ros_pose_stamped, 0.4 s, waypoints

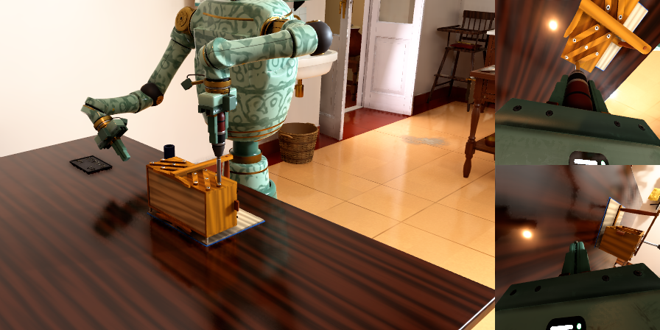R 462 -110 89, -7 74 -67, -40 59 70, 2. L 503 417 297, 0 1 -100, -97 -26 0, 35. Base. Camera 1432 1478 757, -65 -67 -36, -72 70 1
right_pose: {position: {x: 0.4623, y: -0.1105, z: 0.0891}, orientation: {x: -0.201, y: 0.891, z: 0.405, w: 0.050}}
right_gripper: {position: 0.0016}
left_pose: {position: {x: 0.5027, y: 0.4173, z: 0.2974}, orientation: {x: -0.793, y: 0.610, z: 0.003, w: 0.003}}
left_gripper: {position: 0.0354}
base: {forward: 0.0000, left: 0.0000, turn_left: 0.000}

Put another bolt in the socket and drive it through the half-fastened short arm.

right_pose: {position: {x: 0.4598, y: -0.0853, z: 0.0952}, orientation: {x: -0.068, y: 0.889, z: 0.452, w: -0.010}}
right_gripper: {position: 0.0005}
left_pose: {position: {x: 0.5031, y: 0.4174, z: 0.2929}, orientation: {x: -0.793, y: 0.609, z: 0.003, w: 0.003}}
left_gripper: {position: 0.0254}
base: {forward: 0.0000, left: -0.0006, turn_left: 0.000}
